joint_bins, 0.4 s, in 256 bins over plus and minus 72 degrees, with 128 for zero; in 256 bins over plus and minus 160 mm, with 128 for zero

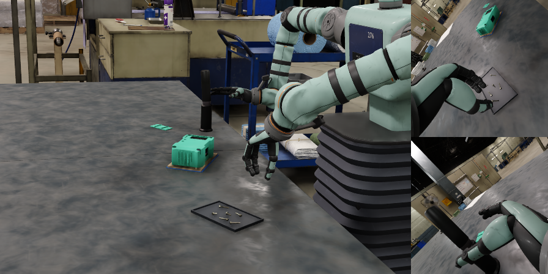R joints 27 95 -99 97 -41 -98 -65, 346 -563 126, 90 43 0, 43 -90 0, 81, tips 13 -10 103, 20 89 104, 6 90 105. L joints 79 83 -94 99 -62 38 118, 490 297 132, 0 0 -100, -50 87 0, 24, tips 12 -21 105, 20 -58 105, 5 -58 105. Torso joints 245. Base. Camera 919 1482 566, -24 -93 -27, -97 24 3

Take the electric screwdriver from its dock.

140 124 125 129 130 136 118 255 128 128 128 128 128 128 128 128 128 127 127 128 127 128 128 127 78 128 128 128 128 128 128 128 128 128 130 128 128 128
